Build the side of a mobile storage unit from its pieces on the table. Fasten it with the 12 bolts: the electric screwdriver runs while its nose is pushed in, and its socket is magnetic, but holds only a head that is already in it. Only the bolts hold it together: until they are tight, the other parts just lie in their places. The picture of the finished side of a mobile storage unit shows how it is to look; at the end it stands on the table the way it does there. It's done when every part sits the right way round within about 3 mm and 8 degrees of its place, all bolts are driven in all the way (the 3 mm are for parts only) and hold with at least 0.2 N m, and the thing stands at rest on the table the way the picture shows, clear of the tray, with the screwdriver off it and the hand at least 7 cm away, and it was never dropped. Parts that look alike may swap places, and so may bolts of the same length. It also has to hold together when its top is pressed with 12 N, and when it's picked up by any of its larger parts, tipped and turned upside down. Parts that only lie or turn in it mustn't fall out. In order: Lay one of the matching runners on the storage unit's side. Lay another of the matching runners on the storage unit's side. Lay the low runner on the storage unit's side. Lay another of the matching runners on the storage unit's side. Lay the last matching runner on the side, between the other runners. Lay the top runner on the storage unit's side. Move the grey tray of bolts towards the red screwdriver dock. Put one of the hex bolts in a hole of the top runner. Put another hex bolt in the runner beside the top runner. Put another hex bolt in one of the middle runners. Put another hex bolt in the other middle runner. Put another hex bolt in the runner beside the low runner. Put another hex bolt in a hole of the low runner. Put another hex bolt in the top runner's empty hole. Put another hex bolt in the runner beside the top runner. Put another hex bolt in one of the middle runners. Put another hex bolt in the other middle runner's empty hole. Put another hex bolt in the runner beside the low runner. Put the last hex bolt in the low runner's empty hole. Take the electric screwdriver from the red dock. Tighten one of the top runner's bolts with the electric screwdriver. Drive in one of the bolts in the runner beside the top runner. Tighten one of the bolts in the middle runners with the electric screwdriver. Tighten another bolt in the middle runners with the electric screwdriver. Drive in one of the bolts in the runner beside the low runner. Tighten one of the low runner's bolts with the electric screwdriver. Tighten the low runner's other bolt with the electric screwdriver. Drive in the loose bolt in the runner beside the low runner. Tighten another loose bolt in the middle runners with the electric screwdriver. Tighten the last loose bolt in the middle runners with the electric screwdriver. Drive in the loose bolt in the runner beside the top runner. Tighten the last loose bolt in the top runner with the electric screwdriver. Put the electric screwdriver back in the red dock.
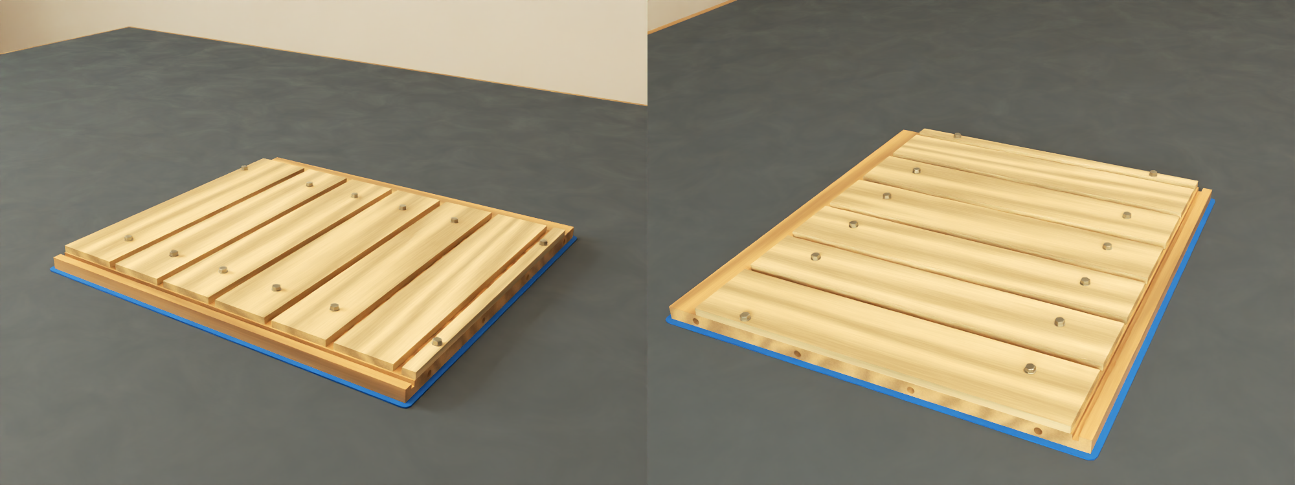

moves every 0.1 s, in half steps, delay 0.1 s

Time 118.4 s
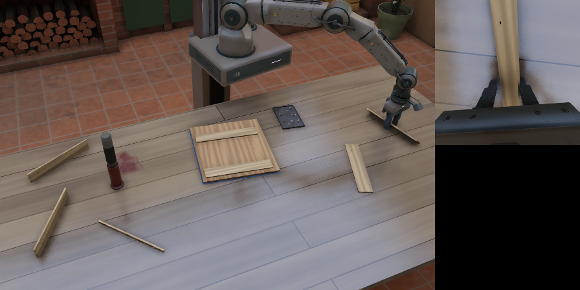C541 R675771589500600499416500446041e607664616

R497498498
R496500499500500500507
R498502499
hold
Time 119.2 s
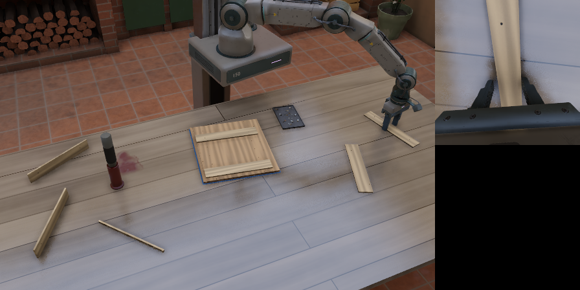C541 R674772588500600499416500446052e607664616

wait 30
R500500500500500500481
hold
hold
hold
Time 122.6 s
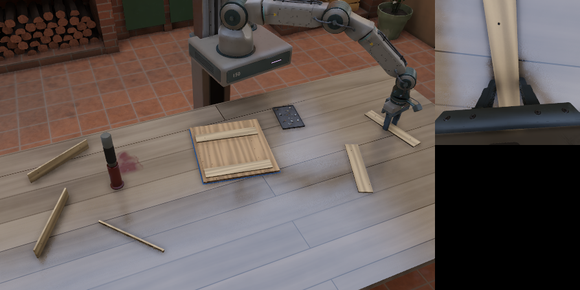C541 R674772588500600499416500446042e607664616

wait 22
R500498500
R500496500
R497488500
R491478499500504500500
R476470496500508500500
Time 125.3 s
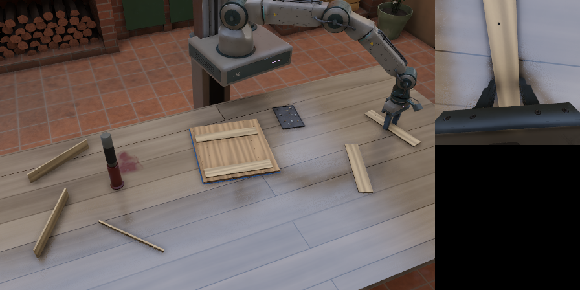C541 R674770588500600499416500446042e606661616

R449468489500516500500
R428470484500524500500
R414478479500530500500
R405484475500534500500
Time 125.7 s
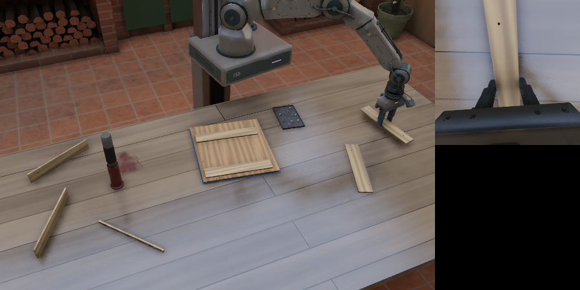C541 R662764586501600499409500459042e602645614

R396486471500536500500
R392484473502536501500
R393488474500536503500
R393492474499536502500
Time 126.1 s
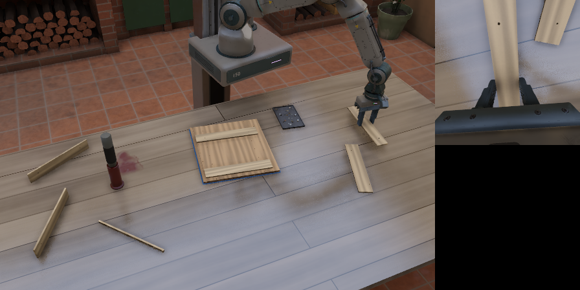C541 R639761580501600499401501485042e594631610

R393492474500536500500
R393492472502536501500
R396494474502536501500
R400498476500536500500
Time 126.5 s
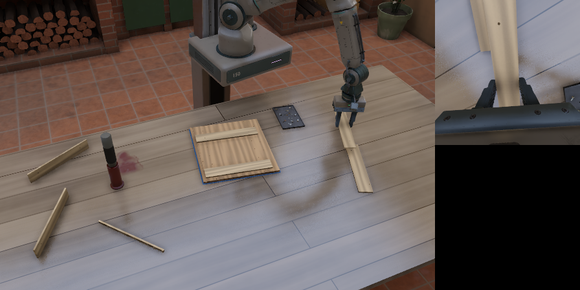C541 R616759575500600499401500512042e585623604

R401500475500536500500
R400500472500536500500
R399498473500536500500
R396496478500536503500
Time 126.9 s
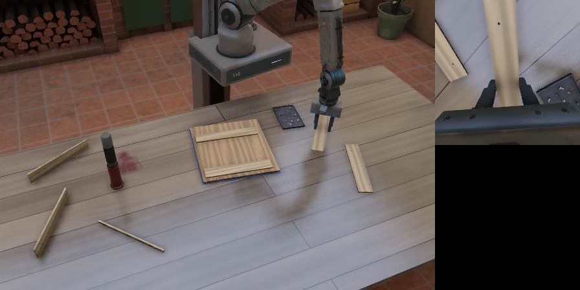C541 R594759569500600499408501539042e575618596

R393498479500536503500
R396500478500536500500
R398504478500536500500
R401504477500536500500
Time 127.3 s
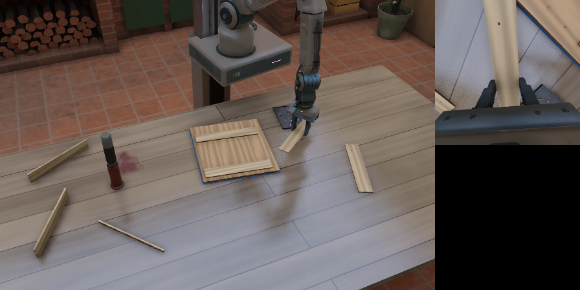C541 R571759565499600499422500562042e562615586

R401502477500536500500
R398500475500536500500
R396500474500536500500
R395500473500536500500
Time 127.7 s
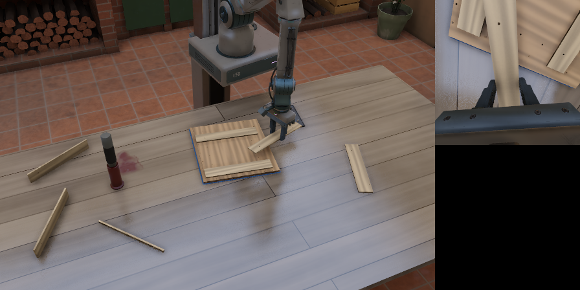C541 R549759560499600499442500582042e545615578

R393504472499536502500
R392508473499534502500
R398512475500532500500
R412514480500530500500
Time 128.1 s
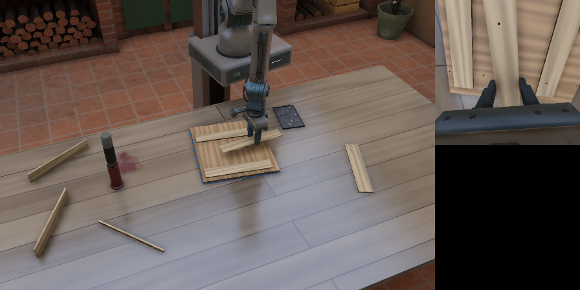C541 R526761554499600499465500594042e527616572

R440522488500522500500
R467524492500512500500
R485522497500506500500
R496516499
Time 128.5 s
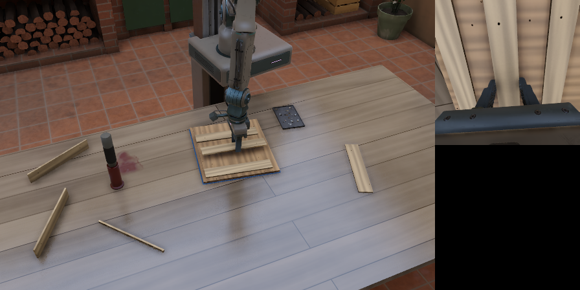C541 R515765551499600500479500598042e519621568

R500510500
hold
hold
hold
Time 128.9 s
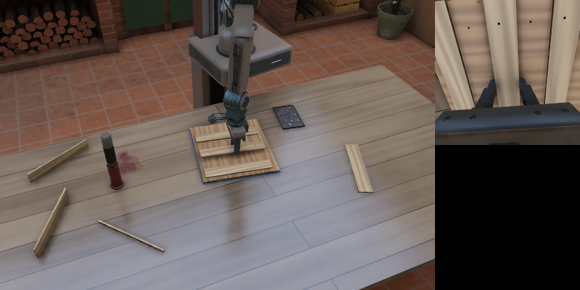C541 R515767551499600500480500598042e519622567

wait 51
R500502500
R499504502
R499504502
R500504500
hold
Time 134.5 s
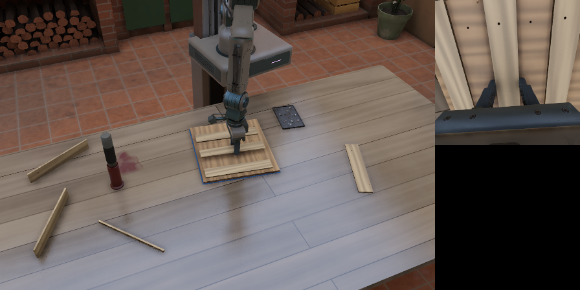C541 R515768551499600500480500598042e518623567

R500502500502500501500
R499502502
hold
R498502499
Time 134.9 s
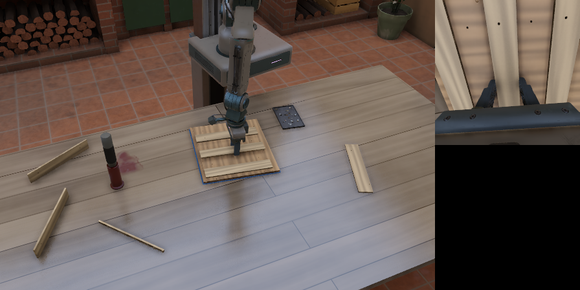C541 R515768551498600500480499598042e519623566

hold
R500500500
hold
hold
hold
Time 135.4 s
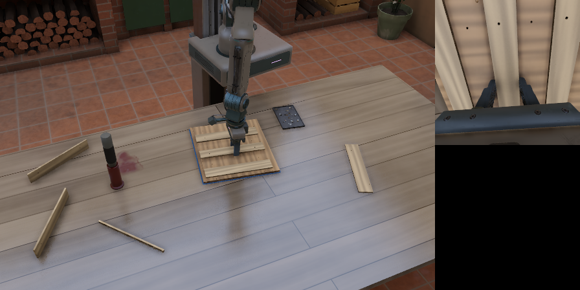C541 R515769551498600500480499598042e519623566

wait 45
R500500500500500500515
R500500500500500500508
hold
hold
hold
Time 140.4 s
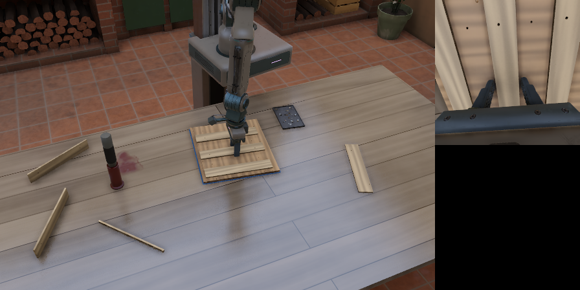C541 R515769551498600500480499598050e519623566

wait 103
R500498500
R500496500
R503490500
R509478497500496500500
R525468496500490500500
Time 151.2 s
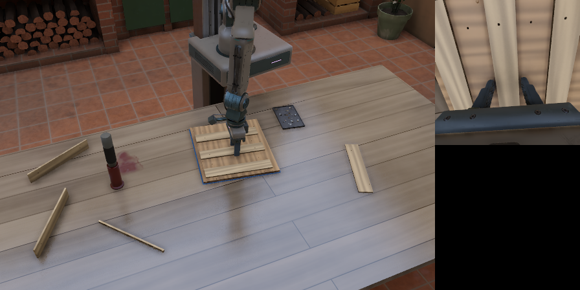C541 R515767551498600500479499598050e521621568

R549460493500484500500
R568458489500478500500
R585464486500472500500
R592472484500470500507
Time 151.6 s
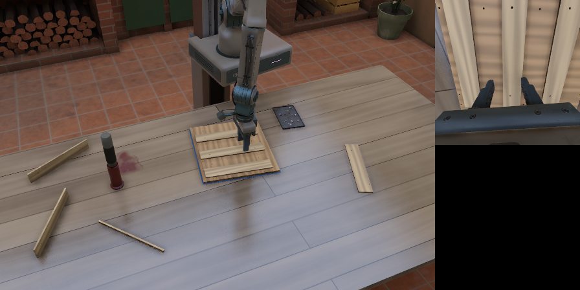C541 R527758549499600500466500594050e534615574

R596480484500468500500
R599486484500468500509
R598490485500466500500
R595492486500466500505
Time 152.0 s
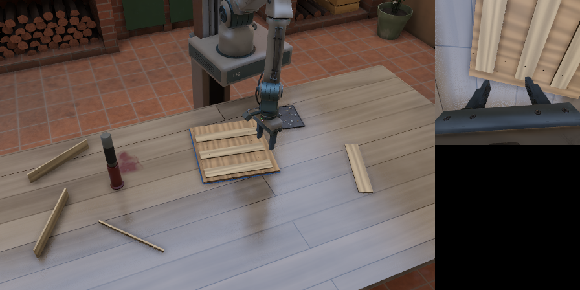C541 R548754546499600500444500583066e550615580

R594494488500468500500
R594496488498468499500
R598500485498466499500
R602502483500466500500
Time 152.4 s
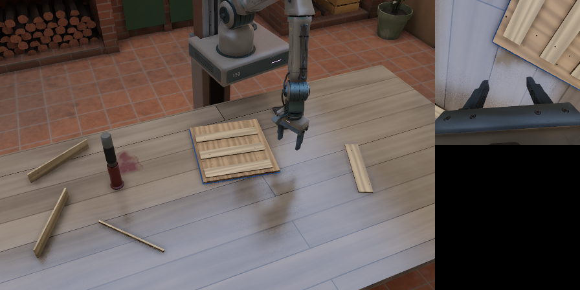C541 R568753543499600499425500566071e561618584

R604504484500466500500
R602506483501468498500
R601508485501468498500
R601510485498468499500
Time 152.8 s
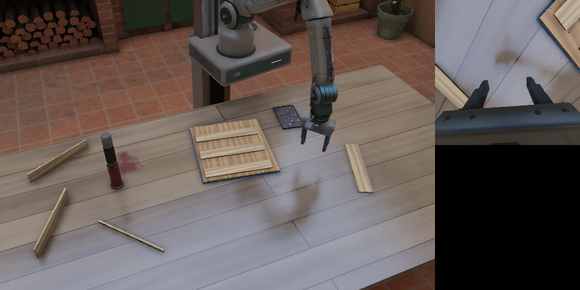C541 R591754539499600499411500546071e572625585

R602512486498466499500
R599514484500466500500
R595518483500468500500
R587524487498472499500
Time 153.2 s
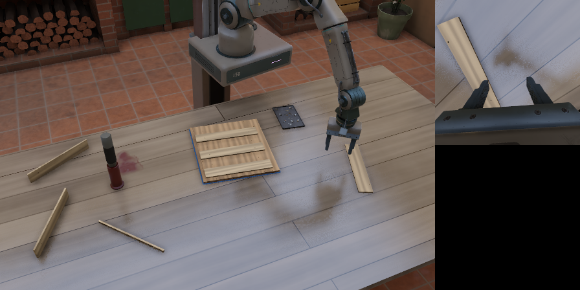C541 R612757535499600499402499521071e580637586

R573530490498476499500
R557530491500480500500
R533524494501488498500
R514516498500496497500
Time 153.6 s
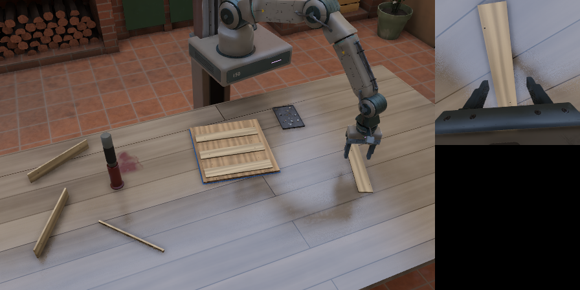C541 R627763533499600499400499504071e585649585

R502508497498498499500
hold
hold
hold
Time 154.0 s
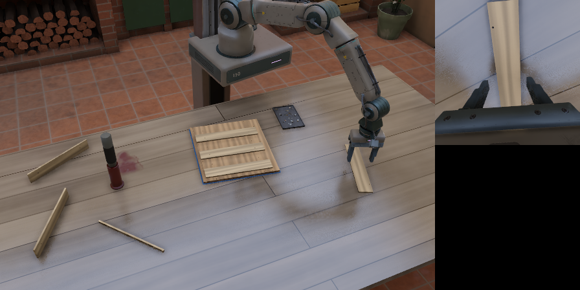C541 R628765533500600498400500503071e585650585

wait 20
R500502500
R498506499
R498514499
R500520500500502500500
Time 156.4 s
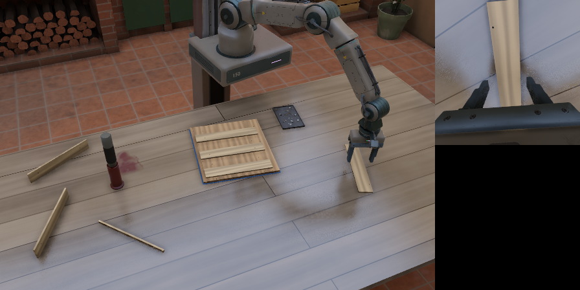C541 R628766533500600498400500503071e585651584

R500520500
R500514500
R498508499
R498506499
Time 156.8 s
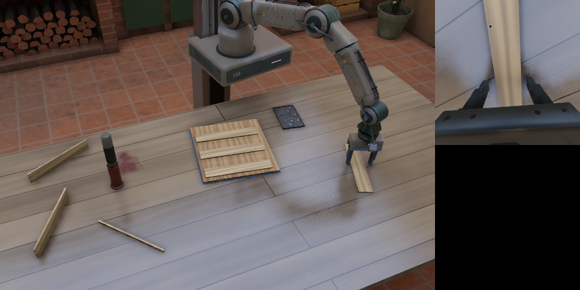C541 R628770533500600498400500504071e585654584

R500504500
R499504502
hold
hold
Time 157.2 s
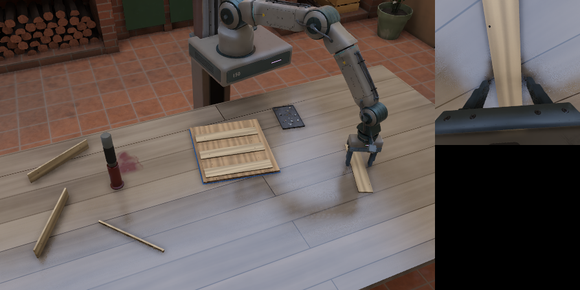C541 R628771533500600498400500504071e586654584

R500502500
hold
R499502502
hold
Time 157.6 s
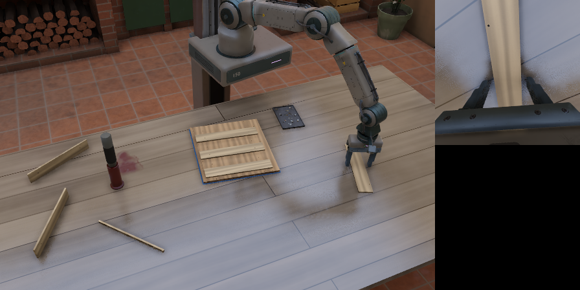C541 R628771533500600498400500504071e586655584

R500500500
hold
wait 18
R500500500500500500470
hold
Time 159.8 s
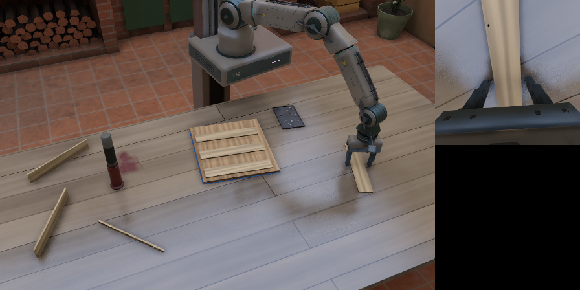C541 R628771533500600498400500504066e586655584

hold
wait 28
R500498500
R500490500
R500476500
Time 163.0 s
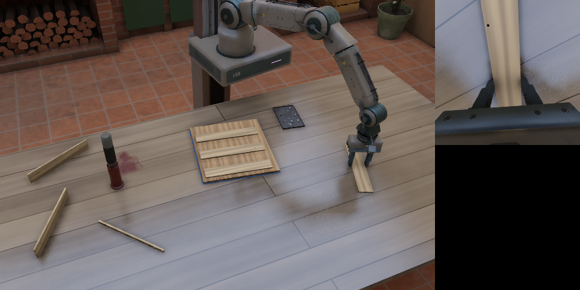C541 R628771533500600498400500504049e586654584

R498462499
R500444497
R500434497
R499434502
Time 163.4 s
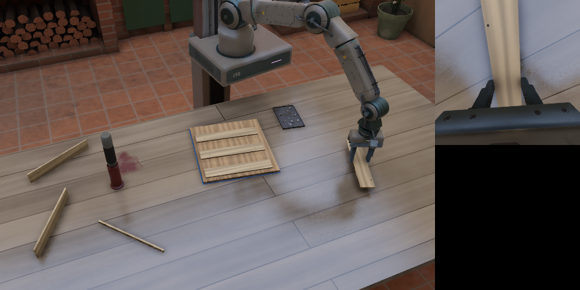C541 R628761532500600498400500504049e584646585

R498444503
R500462500
R500482500
hold
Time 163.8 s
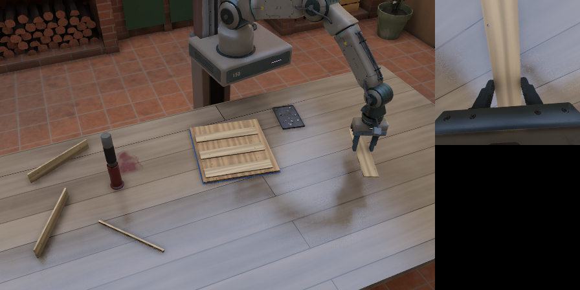C541 R627751533500600498400500504049e583640587

hold
hold
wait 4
R497498498 B495500496
R490498490500502500500 B485500488
